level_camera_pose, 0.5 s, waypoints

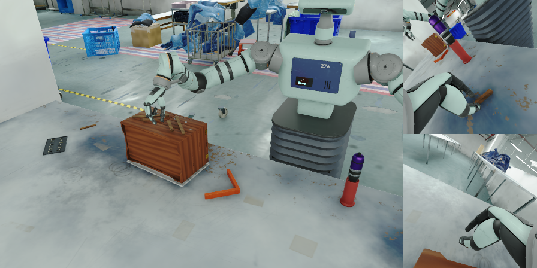R -167 473 950, 15 97 -19, -80 1 -60, 6, tips 13 26 105, 13 53 105, 6 37 62. L 613 724 662, 8 99 12, 82 1 -58, 7, tips 12 -25 104, 13 -53 105, 6 -36 62. Base. Camera 750, -2 49 87, 100 4 0
R458618488515597481420501440006t500500500i500500500m500500500 L653681416508599512582501442007t500500500i500500500m500500500 B500500500

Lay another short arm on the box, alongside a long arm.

R458618488515597481419500441006i499501501 L653684415508599512582500442000t500495500i500504500
